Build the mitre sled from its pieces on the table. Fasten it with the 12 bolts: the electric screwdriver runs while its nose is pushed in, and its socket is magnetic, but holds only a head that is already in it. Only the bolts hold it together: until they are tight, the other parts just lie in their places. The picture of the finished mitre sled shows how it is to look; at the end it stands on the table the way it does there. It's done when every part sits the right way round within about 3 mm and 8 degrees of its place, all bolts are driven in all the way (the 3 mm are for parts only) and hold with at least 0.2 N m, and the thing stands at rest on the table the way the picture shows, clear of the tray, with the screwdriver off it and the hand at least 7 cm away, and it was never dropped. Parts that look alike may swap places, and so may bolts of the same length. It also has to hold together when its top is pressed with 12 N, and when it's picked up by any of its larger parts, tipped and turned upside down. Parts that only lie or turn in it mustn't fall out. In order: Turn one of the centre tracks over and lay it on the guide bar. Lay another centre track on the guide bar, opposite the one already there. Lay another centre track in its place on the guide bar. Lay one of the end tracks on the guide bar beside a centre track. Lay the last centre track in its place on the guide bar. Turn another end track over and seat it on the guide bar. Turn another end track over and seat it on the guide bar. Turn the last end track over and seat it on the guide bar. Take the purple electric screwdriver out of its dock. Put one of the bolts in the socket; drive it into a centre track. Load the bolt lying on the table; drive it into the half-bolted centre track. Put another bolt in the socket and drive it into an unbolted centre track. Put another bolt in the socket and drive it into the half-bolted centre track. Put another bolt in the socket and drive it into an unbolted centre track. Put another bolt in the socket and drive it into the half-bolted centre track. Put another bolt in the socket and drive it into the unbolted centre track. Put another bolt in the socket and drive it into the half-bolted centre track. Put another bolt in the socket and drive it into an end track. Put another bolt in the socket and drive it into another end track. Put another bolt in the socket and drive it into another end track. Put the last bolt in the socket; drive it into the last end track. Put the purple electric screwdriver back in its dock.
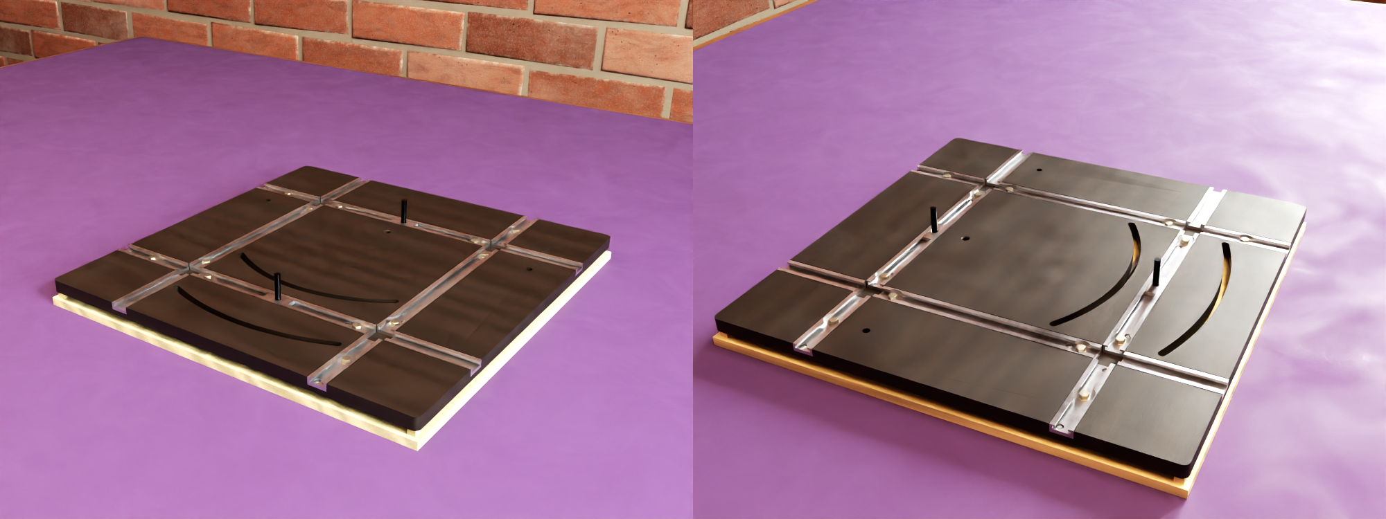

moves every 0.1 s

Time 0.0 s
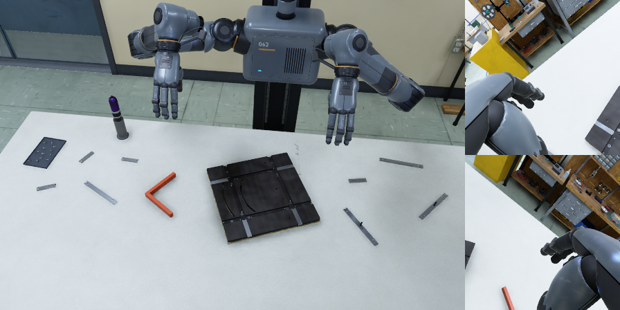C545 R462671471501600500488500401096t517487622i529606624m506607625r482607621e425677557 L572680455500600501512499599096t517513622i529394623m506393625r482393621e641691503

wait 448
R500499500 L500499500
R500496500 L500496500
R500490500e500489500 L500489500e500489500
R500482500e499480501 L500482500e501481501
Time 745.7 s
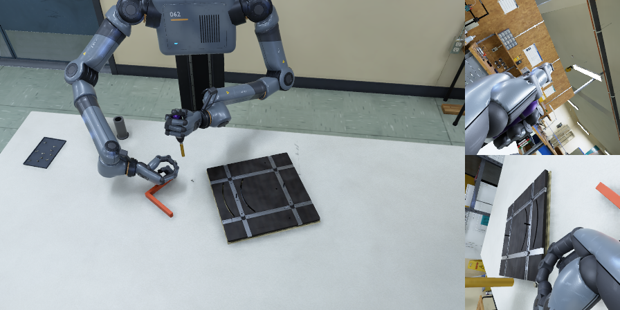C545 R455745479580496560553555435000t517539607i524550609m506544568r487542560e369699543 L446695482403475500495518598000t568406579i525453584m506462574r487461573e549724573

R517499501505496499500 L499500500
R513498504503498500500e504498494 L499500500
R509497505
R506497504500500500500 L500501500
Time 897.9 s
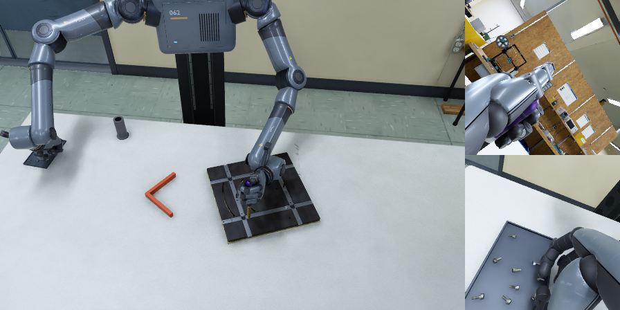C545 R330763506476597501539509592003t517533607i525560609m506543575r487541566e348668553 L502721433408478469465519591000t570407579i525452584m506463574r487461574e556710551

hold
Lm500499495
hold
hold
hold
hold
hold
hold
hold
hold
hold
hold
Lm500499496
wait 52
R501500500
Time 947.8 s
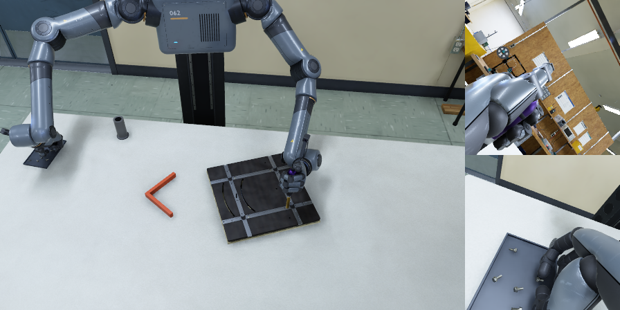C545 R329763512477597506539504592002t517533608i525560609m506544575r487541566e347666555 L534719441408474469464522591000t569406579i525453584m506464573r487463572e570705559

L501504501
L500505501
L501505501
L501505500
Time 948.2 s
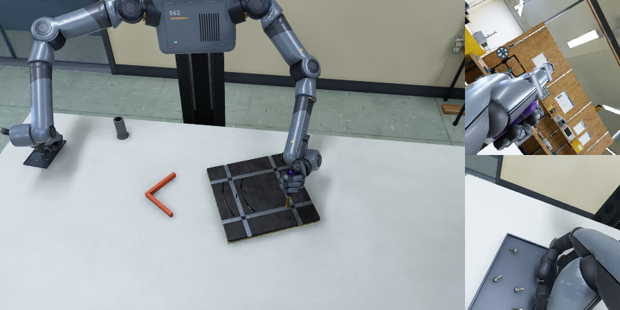C545 R329763512477597506539504592002t517533608i525560609m506544575r487541566e347666555 L534719442408475470464522590000t569406579i525453584m506464573r487463572e570706559

L501506500
hold
L502505501
L502505501
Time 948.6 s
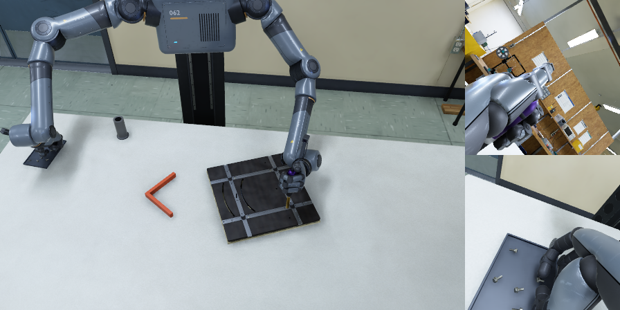C545 R329763512477597506539504592002t517533608i525560609m506544575r487541566e347666555 L533720442408475470464523590000t569406579i525453584m506464573r487463573e570706559

L502506500
L502506500501500501500
L501506500502500501500
L501506500503500500500
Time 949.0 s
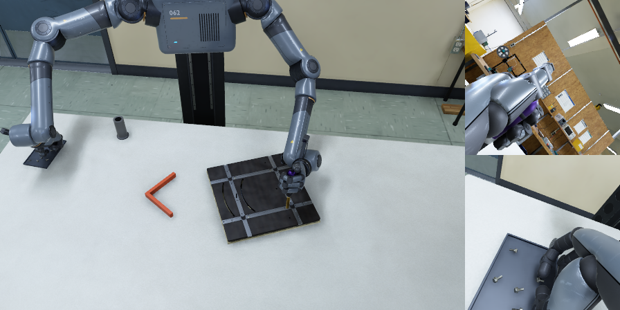C545 R329763512477597506539504592002t517533608i525560609m506544575r487541566e347666555 L533720442408476470464522591000t569406579i525453584m506464573r487462573e570706559

L502506500504500500500
L502506500
L502507500503499501500
Lm500499496
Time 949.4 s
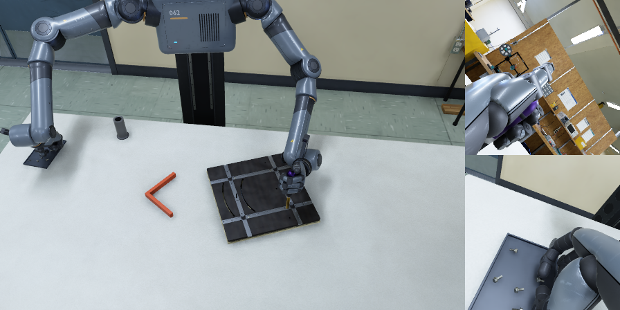C545 R329763512477597506539504592002t517533608i525560609m506544575r487541566e347666555 L533720441408477469464520591000t570406579i525453584m506464573r487462573e571705559

hold
L502506501503500501500
hold
hold
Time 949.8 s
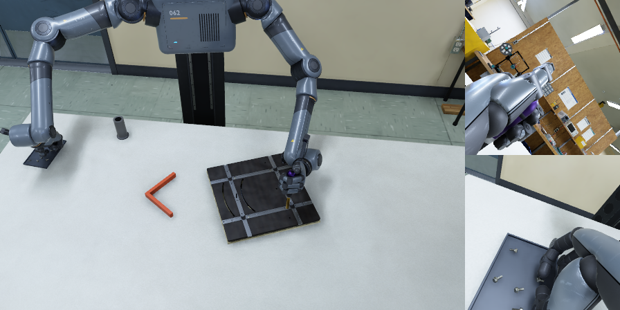C545 R329763512477597506539504592002t517533608i525560609m506544575r487541566e347666555 L533720441408477469465520592000t570406579i525453584m506464573r487462573e571705559

L502506501502499501500
hold
hold
Le497505504
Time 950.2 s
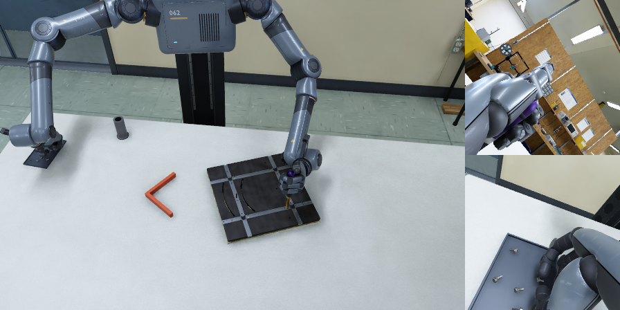C545 R329763512477597506539504592002t517533608i525560609m506544575r487541566e347666555 L533720441408477469465520591000t570406579i525453584m506464573r487462573e571705559

hold
L502507501
hold
hold
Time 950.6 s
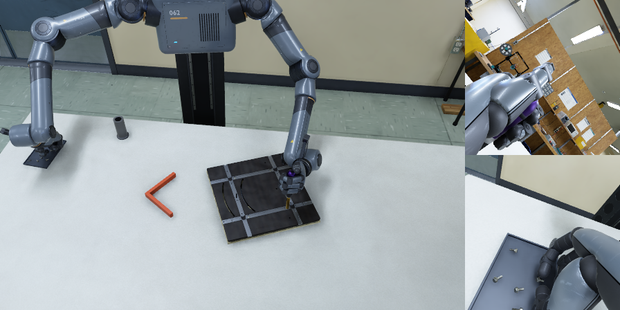C545 R329763512477597506539504592002t517533608i525560609m506544575r487541566e347666555 L533721441408477469465520591000t570406579i525453584m506464573r487462573e570706560

L502506500
L502507500
hold
hold
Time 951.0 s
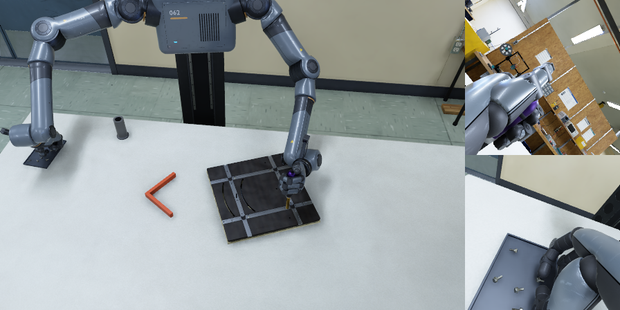C545 R329763512477597506539504592002t517533608i525560609m506544575r487541566e347666555 L533721441408477469465520591000t570406579i525453584m506464573r487462573e570706559

hold
hold
L502507501
hold
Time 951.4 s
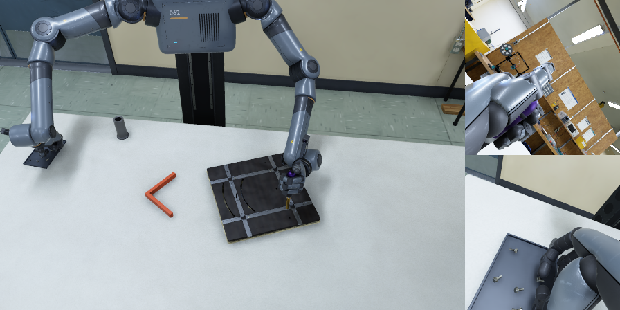C545 R329763512477597506539504592002t517533608i525560609m506544575r487541566e347666555 L533721441408477469464520591000t570407579i525452584m506463574r487462573e570706559

hold
Li500500498m500499499r500499499
Li500500498
Li500501497m500499495r500500496
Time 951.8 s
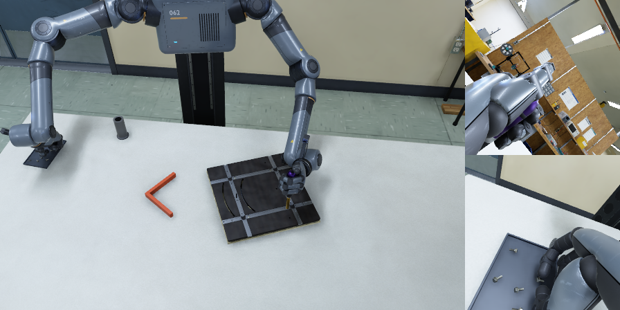C545 R329763512477597506539504592002t517533608i525560609m506544575r487541566e347666555 L533721441408478469464520591000t570407579i525452585m506463575r487461574e570706560

Li500500498m500499499r500499499
hold
Lr500499499
Lm500499496r500500497
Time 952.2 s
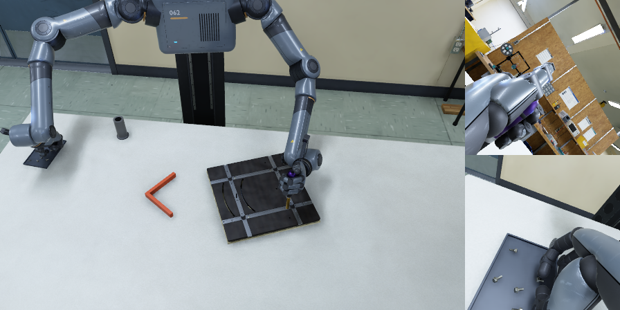C545 R329763512477597506539504592002t517533608i525560609m506544575r487541566e347666555 L533721441408478469465520591000t570407579i525452585m506463575r487461575e570706560

Lm500499499r500499499
hold
Li500502496m500500493r500501494
Lm500500493r500501494
L501507500
L502507500
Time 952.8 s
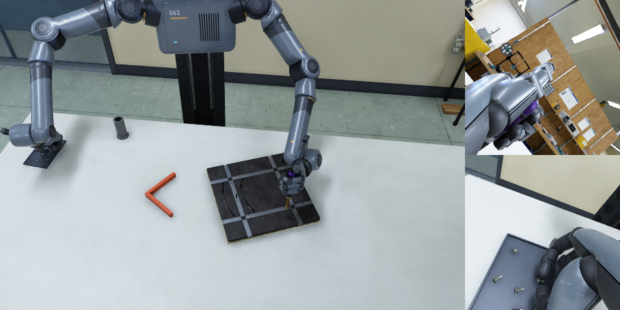C545 R329763512477597506539504592002t517533608i525560609m506544575r487541566e347666555 L533721441408478469465520591000t570407579i525453584m506464573r487462573e570706560

hold
hold
Li500501498
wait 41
R501500500
R501500501
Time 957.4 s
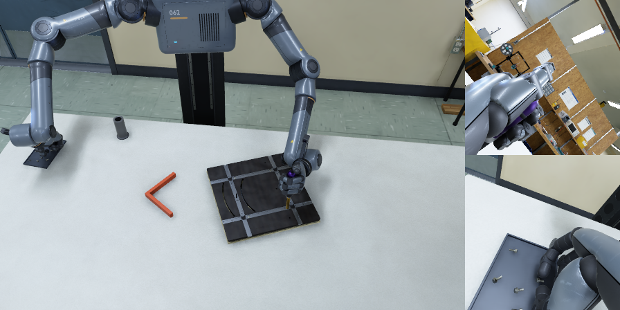C545 R329763512477597506539504592002t517533608i525560609m506544575r487541566e347666555 L533721441408477469465520591000t570407579i525453584m506464573r487462573e570706560

R502501502
R503502503500499500500
R503503503
R503502503
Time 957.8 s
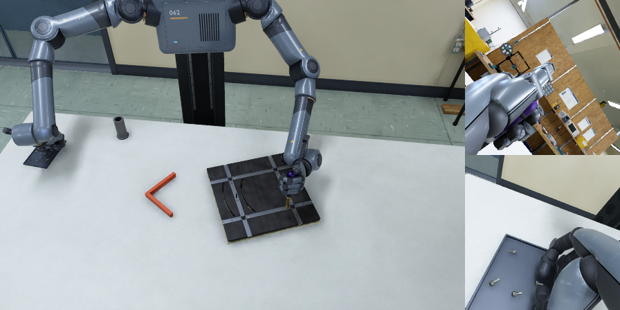C545 R330764514477597505538504592002t517533608i525560609m506544575r487541566e347666556 L533721441408477469465520591000t570407579i525453584m506464573r487462573e570706560

R502502503
R502503502
R501504500
R501504499
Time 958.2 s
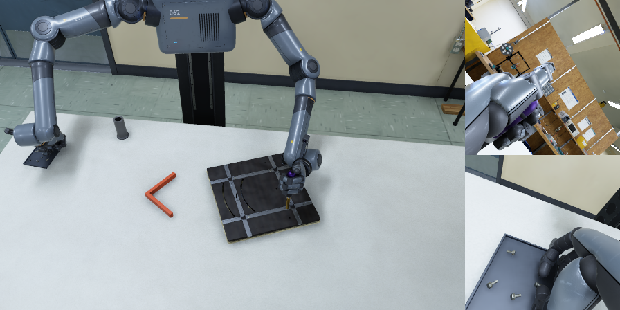C545 R330765515477597505538504592002t517533608i525560609m506544575r487541566e347666557 L533721441408477469465520591000t570407579i525453584m506464573r487462573e570706560

R501505499
R500505499
R500504499
R501500499
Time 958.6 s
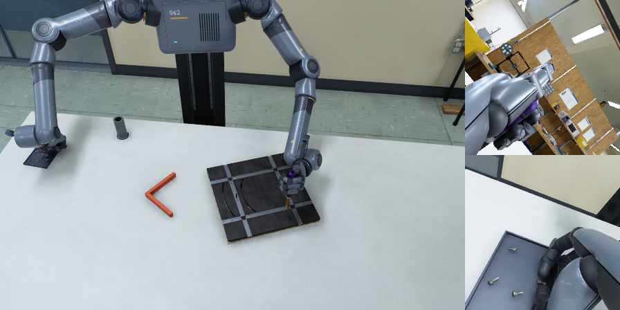C545 R330767515477597505538504592002t517533607i525560609m506544575r487541566e347668556 L533721441408477469465520591000t570407579i525453584m506464573r487462573e570706560

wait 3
Rt500499500
hold
Ri500499500
Rt500504500i500495500
hold
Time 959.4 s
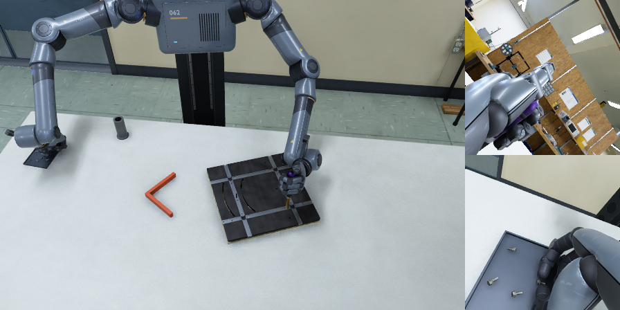C545 R330767515477597505538504592000t517534607i525557609m506544575r487541566e347667556 L533721441408477469465520591000t570407579i525453584m506464573r487462573e570706560

Rt500505500i500495499
Rt500504500i500494499
Rt500503500
Rt500503500i500497500
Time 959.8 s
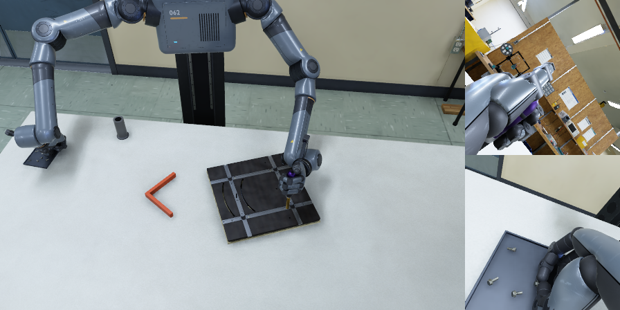C545 R330767515477597505538504592000t517538608i524552609m506544575r487541566e347667556 L533721441408477469465520591000t570407579i525453584m506464573r487462573e570706560

Rt500499500i500499500
Rt500501498i500498498m500500499
Rt501503498i500496497m500500497r500500497
Rt501505497i500495496
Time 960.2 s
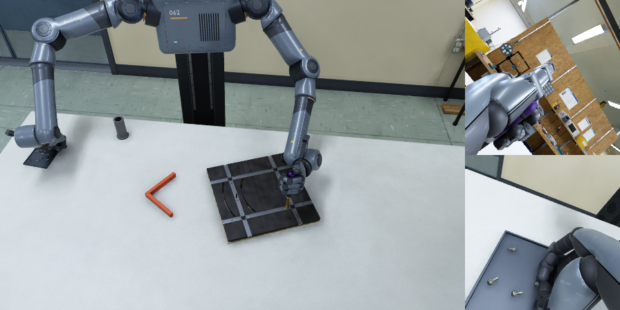C545 R330767515477597505538504592000t517539607i524551608m506544573r487541565e347667556 L533721441408477469465520591000t570407579i525453584m506464573r487462573e570706560

Ri500495497m500500497r500500497
Rt501502500i500497499m500500497r500500497
Rt501502500m500500497r500500497
Rm500500497
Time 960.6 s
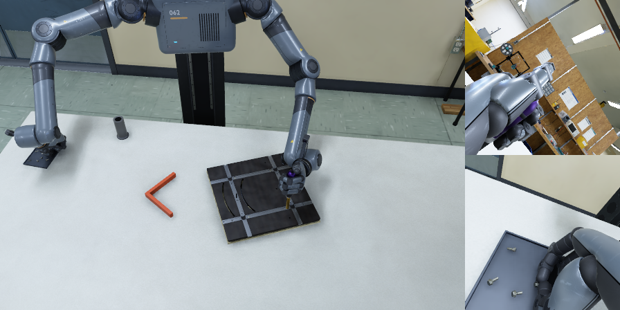C545 R330767515477597505538504592000t517539607i524551609m506544570r487541561e347667556 L533721441408478469465520591000t570407579i525453584m506464573r487462573e570706560

Rm500500497r500501498
hold
Ri500497498m500500499
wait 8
R500499500
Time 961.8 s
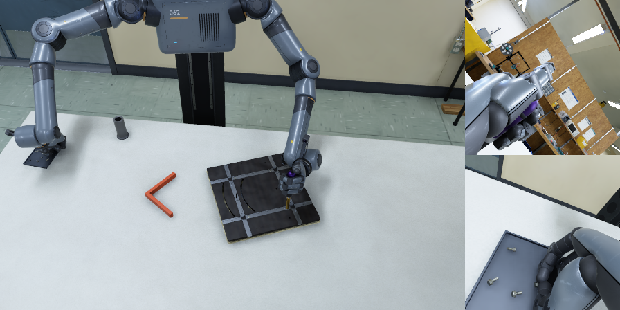C545 R330767515477597505538504592000t517539607i524551609m506544567r487542560e347667556 L533721441408478469465520591000t570407579i525453584m506464573r487462573e570706560

R500497500 L502506501
R501494499 L502504501
R503491499500501501500 L502503500
R507490497500504502500 L502500500
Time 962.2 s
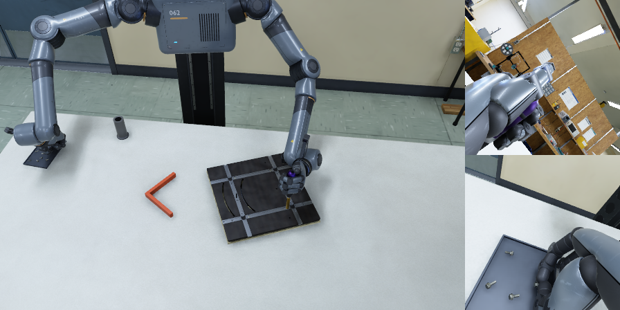C545 R331764515476597506540504592000t517539607i524551609m506544567r487542560e346666557 L533721441408477469464519591000t570407579i525453584m506464573r487462573e570706560

R511490496499508503500 L502496501
R517490495499513505500 L502491502
R524492494499517507500 L501484502
R530494492500521509500 L496478503501500500500
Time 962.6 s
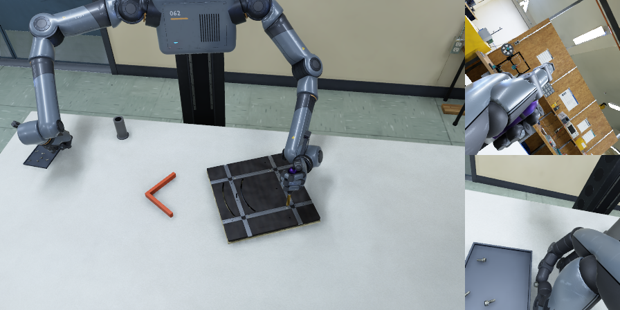C545 R340760512469594511558510581000t517539607i524551609m506544567r487542560e346664557 L534716442408476468464518592000t570406579i525453584m506464573r487463572e572705562

R534496491501525510500 L491478505
R535497489501526511500 L486479506500502500500
R533497488502526511500 L483481508
R533496488504526510500 L479483510500502499500
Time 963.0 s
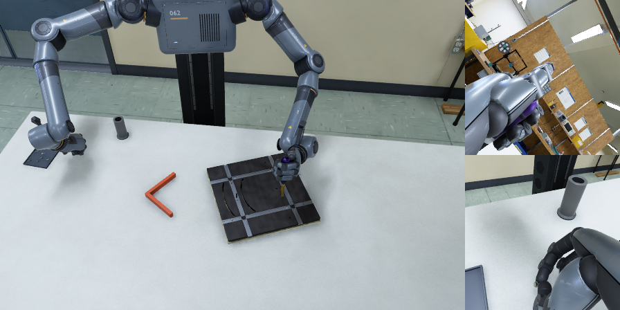C545 R355758507461588528582520553000t517539607i524551609m506544567r487542560e348666553 L527707445408476470466517592000t570406579i525453584m506464573r487463572e575705566

R533497490505527509500 L475485513499503499500
R533497490505526509500 L471488514499504500500
R533498488506526509500e508506486 L467491515499504500500
R533497488507526508500 L466492516499504500500
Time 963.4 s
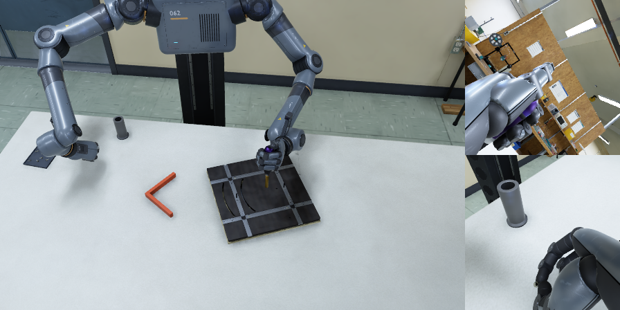C545 R371756502466578553594530515000t517539607i524551609m506544567r487542560e352671546 L512702452406476476472519594000t570406579i525453584m506464573r487463572e573708571

R532496489508527507500 L467493516499504500500
R532496489509527506500 L466492515499505500500
R532497488510526505500 L466492515500504499500
R533497488510525504500 L465492515500504499500
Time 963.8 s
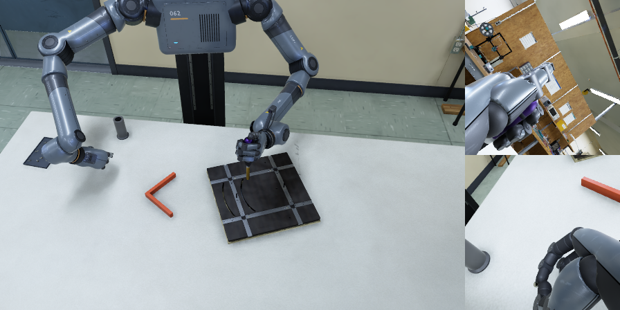C545 R385754498484567572592537486000t517539607i524551609m506544567r487542560e355674542 L499699458405476481477519595000t570406579i525453584m506464573r487463572e571711572

R534497488510525503500 L466493514499504500500
R536496489512524502500 L466493515499504500500
R539496488513523502500 L466492517499504500500
R541497488514521501500e513508488 L466492517500504500500
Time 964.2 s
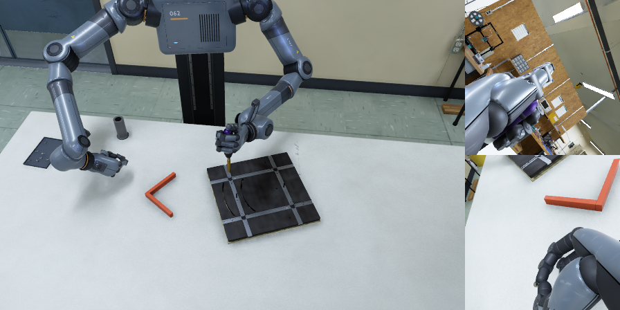C545 R402752493510552585581545463000t517539607i524551609m506544567r487542560e359678538 L483696466404474488482520596000t570406579i525453584m506464573r487463572e566715573

R542497488514520499500 L466492515500504500500
R544497488514520498500 L466492515499504500500
R544497487514520497500 L466492515499504499500
R543496487514519495500 L466493515499504499500
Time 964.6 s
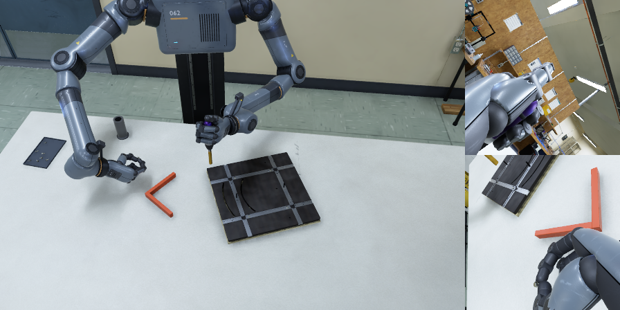C545 R422750487537531587570552451000t517539607i524551609m506544567r487542560e365682534 L468693472404474494488521597000t570406579i525453584m506464573r487463572e560719574

R543496487514519494500e512510495 L466495514499504500500
R544496487514520493500 L467497513500503500500
R544496488513520492500t501503499i500496497 L469497514500503500500
R542497491511519492500 L473500514
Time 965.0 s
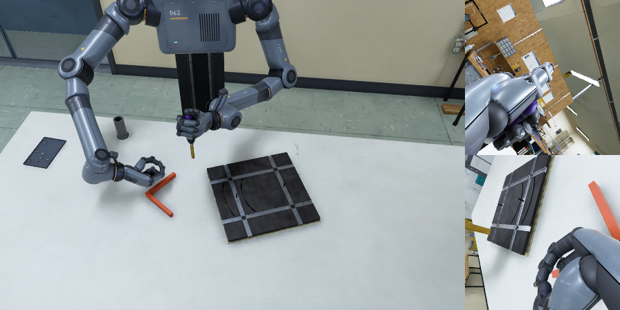C545 R443747481564508577561556444000t517539607i524550609m506544567r487542560e370688532 L454692479404473498492521597000t570406579i525453584m506464573r487463572e552722574

R539496494510516493500 L478502511499501499500
R535495498508513494500e501508505 L484504508500501499500
R530496501505511495500 L488505506
R522497504503507496500 L492505504
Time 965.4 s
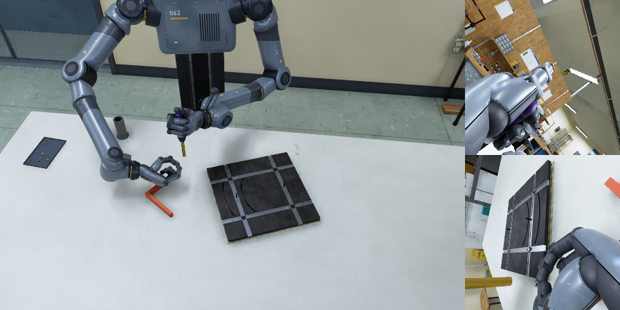C545 R458745480576494564555557439000t517539607i524550609m506544567r487542560e372692534 L447694482403474499493521598000t569406579i525453584m506464573r487463572e546725575

R514497506 L494504503
R508498505 L497503502
R504499504500501500500 L499502501
R503499503 L500501500
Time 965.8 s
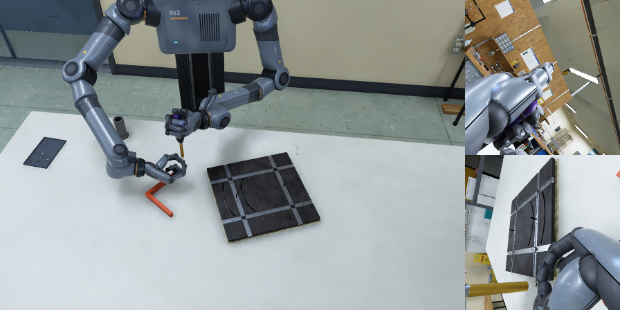C545 R461744481578493563555557439000t517539607i524550609m506544567r487542560e371693536 L446695482403474499493521598000t569406579i525453584m506464573r487463572e545725576

R501500501 L500500500
hold
hold
hold
hold
hold
hold
R500499500
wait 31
L500500500
L500501501
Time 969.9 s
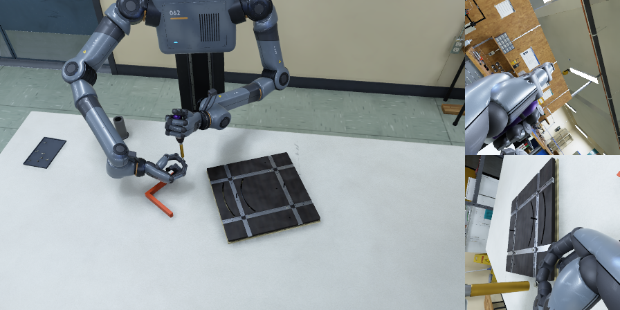C545 R461744481578493563555557439000t517539607i524550609m506544567r487542560e371693536 L446696482403474499493521598000t569406579i525453584m506464573r487463572e545725576

L500502501
L500503501499500500500
L500503501
L500502501
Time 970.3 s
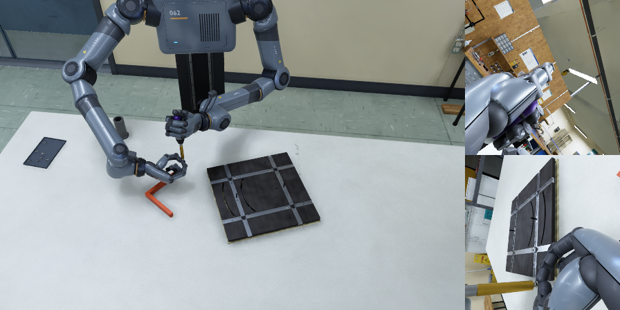C545 R461744481578493563555557439000t517539607i524550609m506544567r487542560e371693536 L446697483404473499493522597000t569406579i525453584m506464573r487463572e545725576

hold
hold
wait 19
L500501500
L501502500
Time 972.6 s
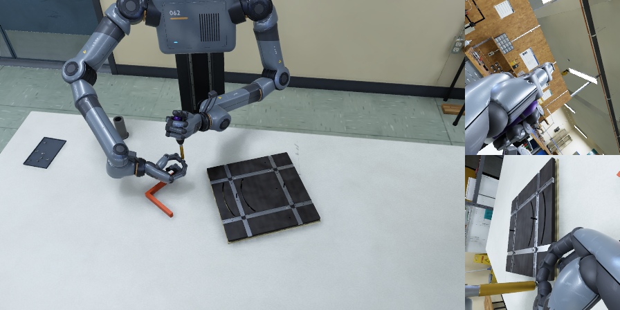C545 R461744481578493563555557439000t517539607i524550609m506544567r487542560e371693536 L446698483404474499493522597000t569406579i525453584m506464573r487463572e545725576

hold
hold
L500500501
hold
L500500501
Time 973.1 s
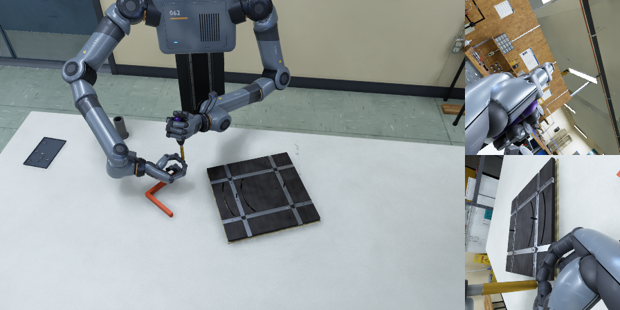C545 R461744481578493563555557439000t517539607i524550609m506544567r487542560e371693536 L446698483404474499493522597000t569406579i525453584m506464573r487463572e546725576

L499500501
hold
L499500500
L499500499
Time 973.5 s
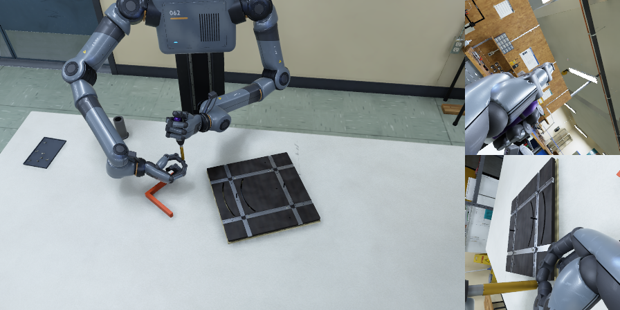C545 R461744481578493563555557439000t517539607i524550609m506544567r487542560e371693536 L446698483403474499493522597000t569406579i525453584m506464573r487463572e546725576

L501499498
R500500500 L502499499
L502499501
L501500502
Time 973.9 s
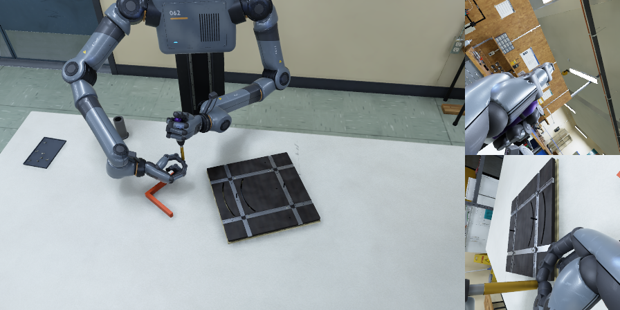C545 R461744481578493563555557439000t517539607i524550609m506544567r487542560e371693536 L447698482404473499493522597000t569406579i525453584m506464573r487463572e546725576

L500500502
hold
L499500501
Rt502502500 L499500500
L499500500500500499500
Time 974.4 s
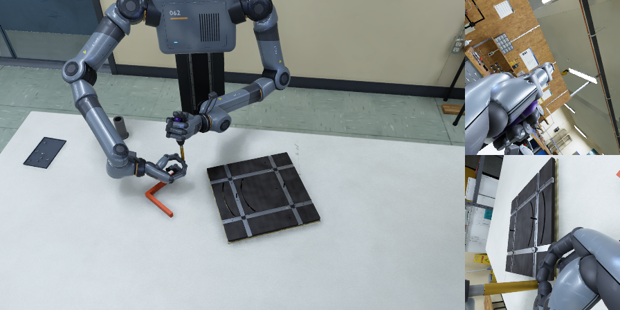C545 R461744481578493563555557439000t517539607i524550609m506544567r487542560e371693536 L446699483404474500493522597000t569406579i525453584m506464573r487463572e546725576

L500500500
hold
Ri500495497
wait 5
Le508496494
